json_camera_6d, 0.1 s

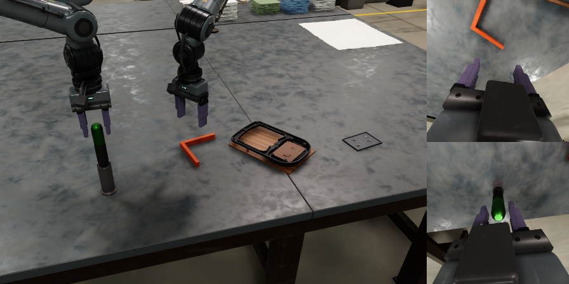R -310 -32 1017, -1 83 56, 96 -15 23, 46. L -65 -75 1148, 1 83 55, 77 35 -53, 76. Base. Camera 758, 0 -83 -56
{"right": {"position": [-0.310, -0.032, 1.017], "rotation": [-0.274, -0.545, 0.793, 0.962, -0.147, 0.231], "gripper": 0.046}, "left": {"position": [-0.065, -0.075, 1.148], "rotation": [0.639, -0.430, 0.638, 0.769, 0.350, -0.535], "gripper": 0.076}, "base": [0.000, 0.000, 0.000]}

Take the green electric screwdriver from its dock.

{"right": {"position": [-0.310, -0.010, 1.033], "rotation": [-0.273, -0.543, 0.794, 0.962, -0.149, 0.229], "gripper": 0.046}, "left": {"position": [-0.065, -0.074, 1.148], "rotation": [0.639, -0.429, 0.638, 0.769, 0.350, -0.535], "gripper": 0.076}, "base": [0.000, 0.000, 0.000]}
